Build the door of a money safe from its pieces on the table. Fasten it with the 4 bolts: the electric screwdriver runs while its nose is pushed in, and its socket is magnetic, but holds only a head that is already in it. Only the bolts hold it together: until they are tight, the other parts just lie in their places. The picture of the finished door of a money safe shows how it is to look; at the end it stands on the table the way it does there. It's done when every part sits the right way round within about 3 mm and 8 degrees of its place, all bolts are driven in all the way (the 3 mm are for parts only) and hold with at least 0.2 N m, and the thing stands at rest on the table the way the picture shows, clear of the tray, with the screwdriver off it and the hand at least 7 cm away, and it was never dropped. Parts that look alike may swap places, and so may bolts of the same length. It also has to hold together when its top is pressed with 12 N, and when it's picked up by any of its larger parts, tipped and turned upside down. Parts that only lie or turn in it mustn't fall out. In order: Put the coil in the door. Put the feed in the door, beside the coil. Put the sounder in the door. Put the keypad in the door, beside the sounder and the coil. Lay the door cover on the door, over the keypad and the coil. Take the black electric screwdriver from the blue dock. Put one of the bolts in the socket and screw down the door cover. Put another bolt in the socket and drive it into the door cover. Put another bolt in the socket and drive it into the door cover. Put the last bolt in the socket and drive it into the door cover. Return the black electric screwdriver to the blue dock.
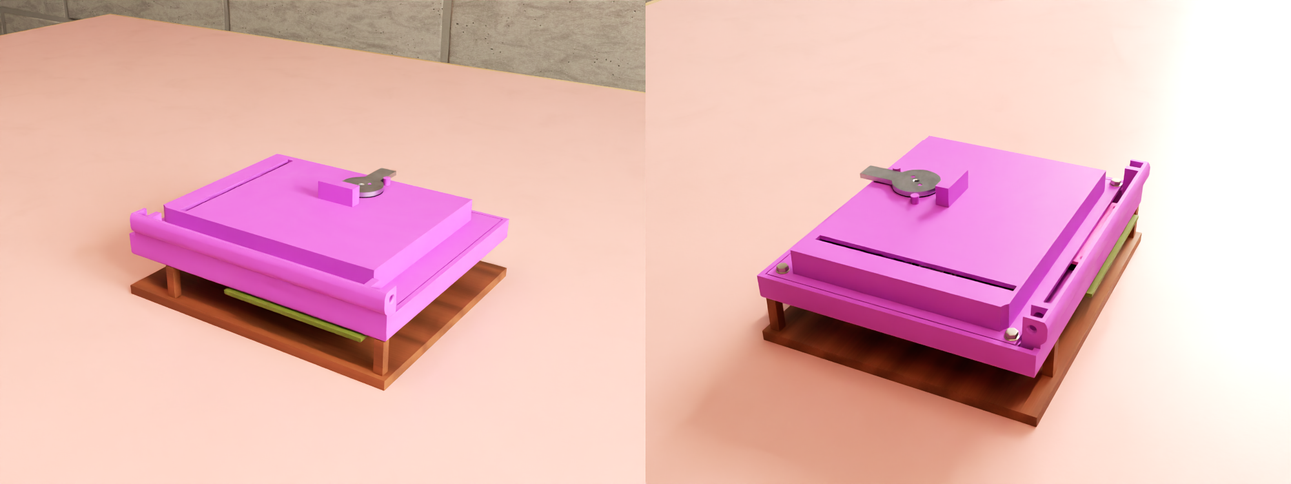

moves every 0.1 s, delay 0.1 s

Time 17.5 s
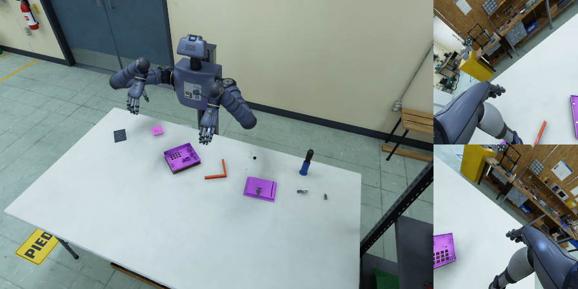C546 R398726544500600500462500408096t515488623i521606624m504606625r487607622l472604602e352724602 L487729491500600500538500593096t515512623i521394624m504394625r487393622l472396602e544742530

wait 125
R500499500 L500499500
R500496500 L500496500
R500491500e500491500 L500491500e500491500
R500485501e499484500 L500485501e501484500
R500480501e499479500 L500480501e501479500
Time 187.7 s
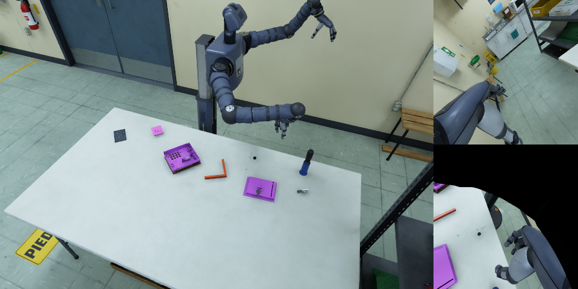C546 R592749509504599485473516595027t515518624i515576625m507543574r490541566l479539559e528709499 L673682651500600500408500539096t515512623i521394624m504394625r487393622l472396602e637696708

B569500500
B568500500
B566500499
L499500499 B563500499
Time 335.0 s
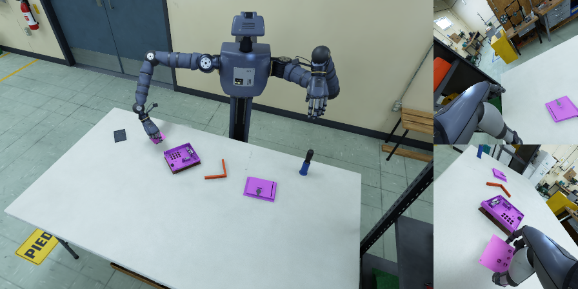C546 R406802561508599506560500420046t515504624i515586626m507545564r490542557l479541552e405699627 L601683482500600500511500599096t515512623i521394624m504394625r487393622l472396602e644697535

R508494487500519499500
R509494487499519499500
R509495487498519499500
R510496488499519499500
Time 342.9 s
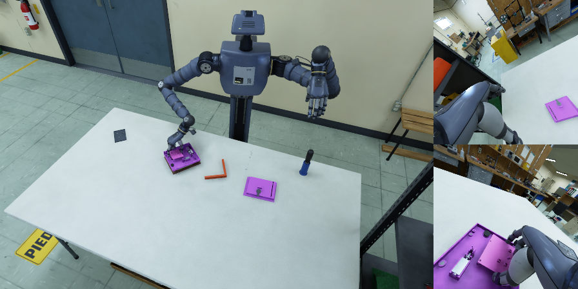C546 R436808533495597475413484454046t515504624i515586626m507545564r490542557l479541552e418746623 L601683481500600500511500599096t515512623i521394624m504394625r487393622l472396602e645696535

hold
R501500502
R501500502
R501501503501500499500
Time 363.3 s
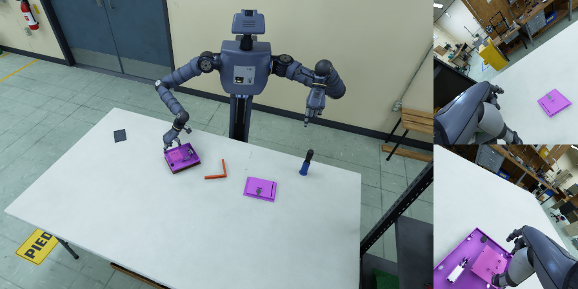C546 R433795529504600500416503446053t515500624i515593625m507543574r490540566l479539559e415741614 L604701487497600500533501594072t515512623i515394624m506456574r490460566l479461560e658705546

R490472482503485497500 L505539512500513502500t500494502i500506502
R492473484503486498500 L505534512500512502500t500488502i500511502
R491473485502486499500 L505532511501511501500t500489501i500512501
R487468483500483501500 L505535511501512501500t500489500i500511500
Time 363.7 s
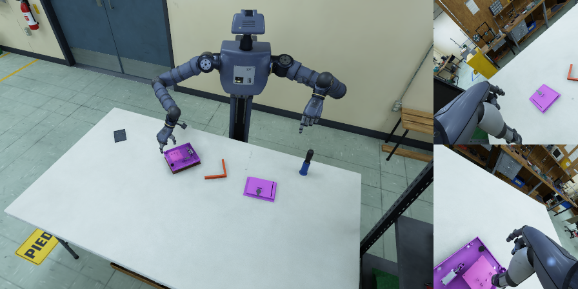C546 R428782521507600507432510427053t515500624i515593625m507543574r490540566l479539559e411732611 L606719492496600501552501586056t515502625i515406626m506456574r490460566l479461560e668713560

R485463480497480502500 L504538512500512500500t500491499i500510499
R487463480495479502500 L504536512500511500500t500490500i500511500
R490468483494481503500 L504533513500511501500t500488500i500512500
R493476487495486502500 L504532514500511501500t500489500i500512500
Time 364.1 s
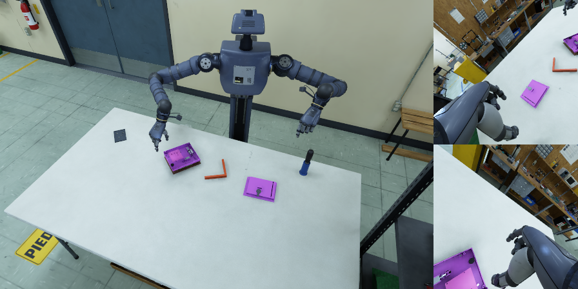C546 R423768513502600504453504412053t515500624i515593625m507543574r490540566l479539559e409726610 L607733497496600502565501576040t515491625i515417625m506456574r490460566l479461560e672715568

R496485492497492501500 L504533515500511500500t500490500i500505500
R498494497 L504535516500511500500t500497500
L504534516500510500500t500494499i500510499m500500499r500500499l500500499
R500500500500500500500 L504532515500509500500t502479495i503526493m500500497r500500497l501500497
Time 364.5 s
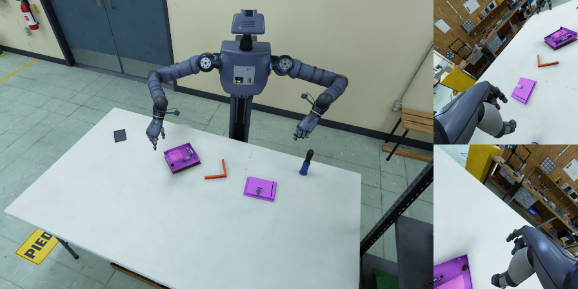C546 R421763510500600501463501407053t515500624i515593625m507543574r490540566l479539559e408723610 L609748503496600503576501565026t515481625i515425625m506456574r490460566l479461560e676714578

R500500500 L503532516500510499500t503465488i505537486m500500497
L503536518500511499500t499504501i498491502m500500501r500500501l500500501
L503537518499510500500i497477506l500500502
L503533516499509500500i497479505
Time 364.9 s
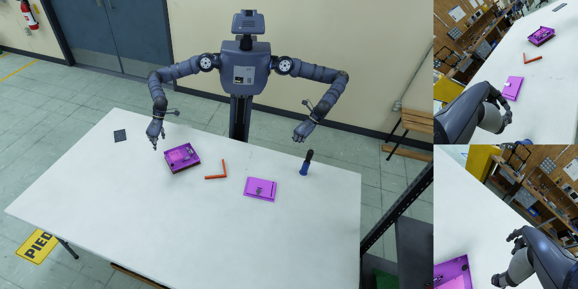C546 R421763510500600501463501407053t515500624i515593625m507543574r490540566l479539559e408723610 L610765512497600502586501551011t515472623i516435624m506456574r490460566l479461559e679710585

L503530516499509499500t500507501
L503535519499510499500
L504539522499511499500
L505541524499512499500
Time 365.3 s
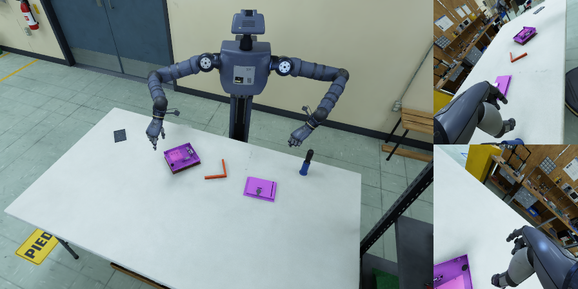C546 R421763510500600501463501407053t515500624i515593625m507543574r490540566l479539559e408723610 L612780520499600501593501537021t515478624i515428625m506456574r490460566l479461559e679709588

L504537522499511499500
L503528517499508499500
L502517510500504500500
L501507504500502500500
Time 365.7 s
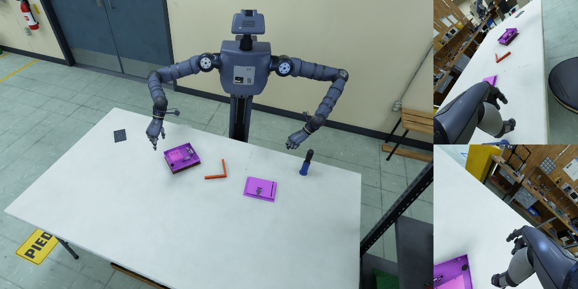C546 R421763510500600501463501407053t515500624i515593625m507543574r490540566l479539559e408723610 L614792527500600500597500525021t515479624i515428625m506456574r490460566l479461559e679711588

hold
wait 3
B500500499
R497500503 L498500499 B500500491
R491500509500502500500 L493500495500502500500e498508494 B500500478
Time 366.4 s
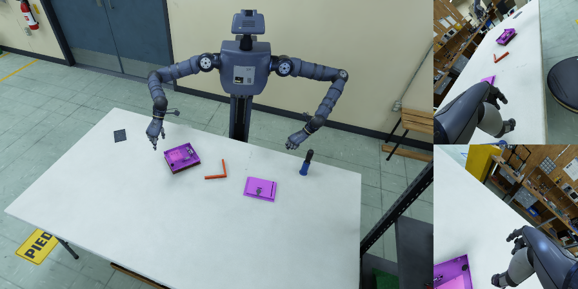C546 R421763511500600501463501407053t515500624i515593625m507543574r490540566l479539559e407722612 L614793527500600500597500524021t515479624i515428625m506456574r490460566l479461559e679712587

R483500518500504500500 L485499490500504500500 B500500463
R478500525500505500500 L479499488500505500500 B500500450
R479500527499506500500 L478499489500506500500 B500500440
R483500525499505500500e501437516 L480499491500505500500 B500500433
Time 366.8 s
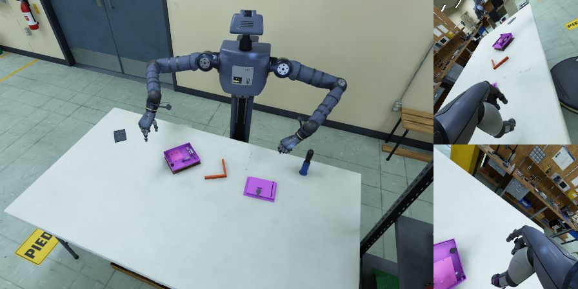C546 R401763536499600500446500416053t515500624i515593625m507543574r490540566l479539559e405703641 L593793516500600500600500506021t515479624i515428625m506456574r490460566l479461559e668721564

R489499521500504500500e504460511 L484500494500504500500e491514488 B500500429
R493498516500503499500 L489500497500503500500 B500500427
R496500510e503491505 L493499498 B500500429
R499502503 L499501501 B500500434
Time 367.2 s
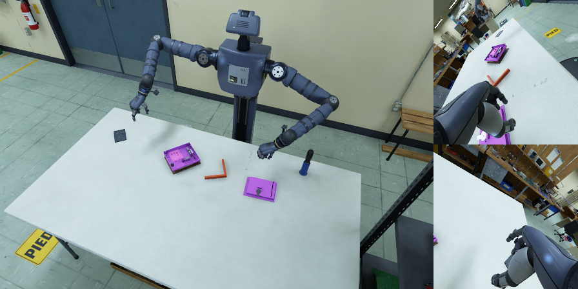C546 R384762573500600500428500431053t515500624i515593625m507543574r490540566l479539559e411691667 L566793507500600500598501482021t515479624i515428625m506456574r490460566l479461559e653725542

R502499493 L505499501499499500500 B500500442
R504499485501498501500 L511500500499498500500 B500500452
R505500478500496501500 L517501500500496500500 B500500465
R506500471500495500500 L521500501500495500500 B500500479
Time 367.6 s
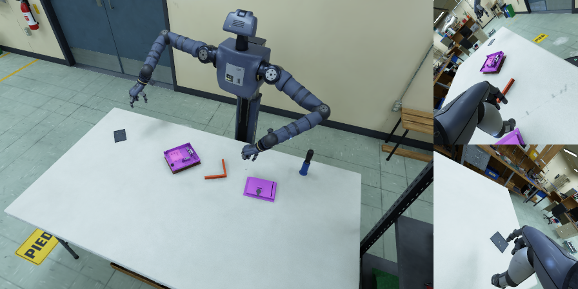C546 R377763600500600500417500444053t515500624i515593625m507543574r490540566l479539559e420696690 L545793506500600500594500465022t515479624i515428625m506456574r490460566l479461559e637724524

R507500466500494500500 L524500501500494500500
R507500467500494500500 L524500501500494500500
R506499474501496500500 L519500501500496500500
R504499485e498522486 L512501500500498500500
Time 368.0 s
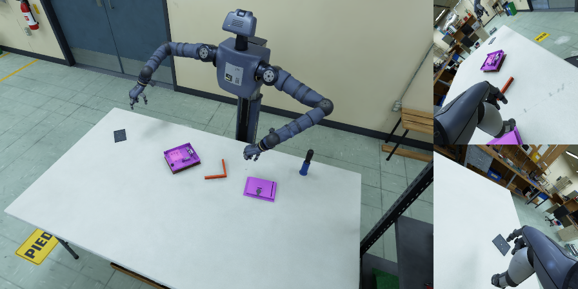C546 R378763593500600500420500440053t515500624i515593625m507543574r490540566l479539559e418715687 L550793506500600500595500470022t515479624i515428625m506456574r490460566l479461559e640714524

R502500494500499501500e502517493 L505500500
R500501499
hold
hold
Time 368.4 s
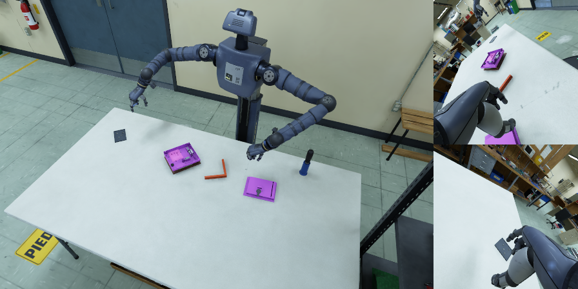C546 R379763589500600500421500439053t515500624i515593625m507543574r490540566l479539559e418723682 L554793506500600500596500472022t515479624i515428625m506456574r490460566l479461559e641710525

hold
L500500500
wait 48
L501500497
L502501490
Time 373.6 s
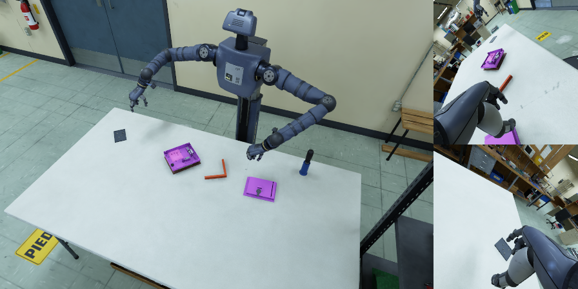C546 R379763589500600500421500439053t515500624i515593625m507543574r490540566l479539559e418723682 L554793506500600500596500472022t515479624i515428625m506456574r490460566l479461559e641710525

L503503480
L505505470
L507506462
L508507457
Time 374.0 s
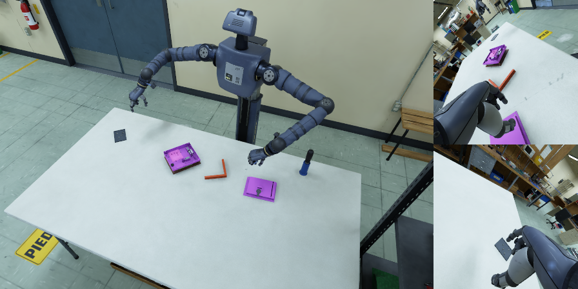C546 R379763589500600500421500439053t515500624i515593625m507543574r490540566l479539559e418723682 L555794496500600500596500472022t515479624i515428625m506456574r490460566l479461559e640714524

L508507454
L507507455
L505508458500500500500
L504510463
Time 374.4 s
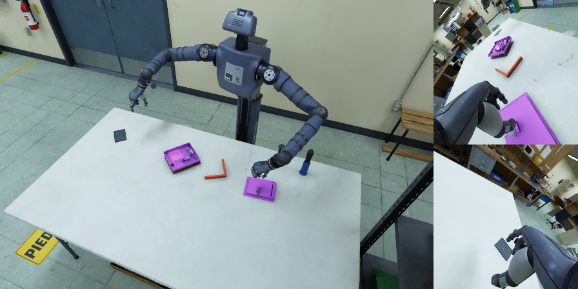C546 R379763589500600500421500439053t515500624i515593625m507543574r490540566l479539559e418723682 L558798474499600500596501472022t515479624i515428625m506456574r490460566l479461559e630726520

L503512473
L502514486
L501512496
hold
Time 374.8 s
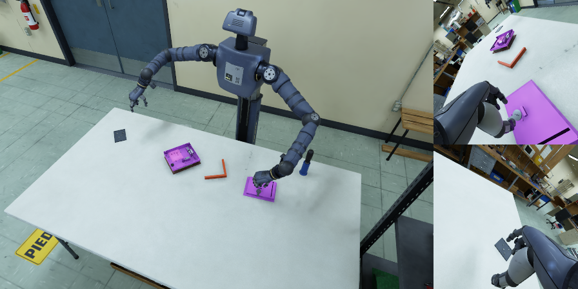C546 R379763589500600500421500439053t515500624i515593625m507543574r490540566l479539559e418723682 L559803466500600501596501472022t515479624i515428625m506456574r490460566l479461559e625731517

hold
L500500500
hold
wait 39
L501503503
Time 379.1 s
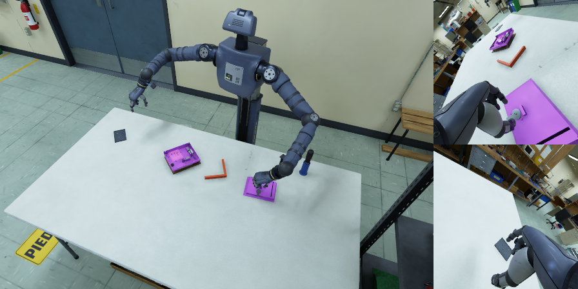C546 R379763589500600500421500439053t515500624i515593625m507543574r490540566l479539559e418723682 L559804467500600500596500472022t515479624i515428625m506456574r490460566l479461559e624732517

L502507507
L503511510
L503514511500499500500
L503515509
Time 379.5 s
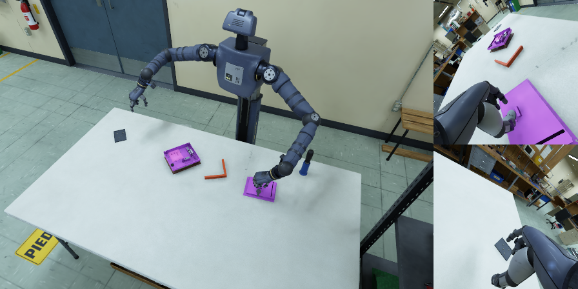C546 R379763589500600500421500439053t515500624i515593625m507543574r490540566l479539559e418723682 L560807470500600500596500472022t515479624i515428625m506456574r490460566l479461559e626732519

L502513505
L500511501
L500510500
L500508500
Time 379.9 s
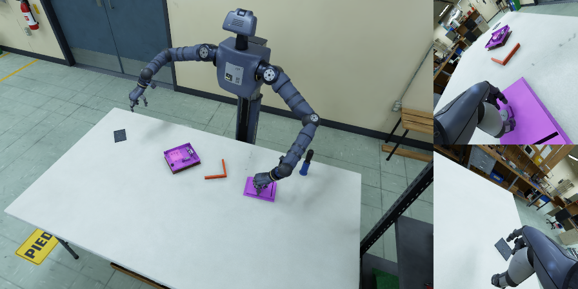C546 R379763589500600500421500439053t515500624i515593625m507543574r490540566l479539559e418723682 L561814471500600500596500473022t515479624i515428625m506456574r490460566l479461559e625735520

hold
hold
Lt500496500i500503500
Lt500495500
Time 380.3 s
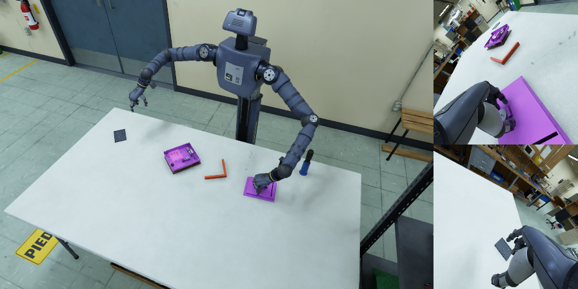C546 R379763589500600500421500439053t515500624i515593625m507543574r490540566l479539559e418723682 L561814471500600500596500473021t515478624i515428625m506456574r490460566l479461559e625736520

Lt500495500i500504500
Lt500496500i500504500
Lt500496500i500504500
Lt500501500i500504500
Lt500498499i500503499
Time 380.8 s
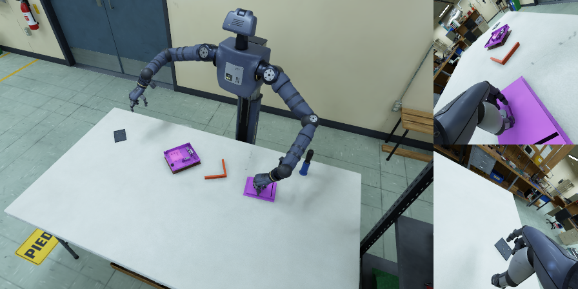C546 R379763589500600500421500439053t515500624i515593625m507543574r490540566l479539559e418723682 L561814471500600500596500473015t515473625i515431625m506456574r490460566l479461559e625736520

L501501500500500499500t500493498i501507498m500500498r500500498l500500499
Lt501488497i502510497m500500497r500500497l501500497
L500501500t501488497i501510498m500500497
Lm500500497r500500497l501499497
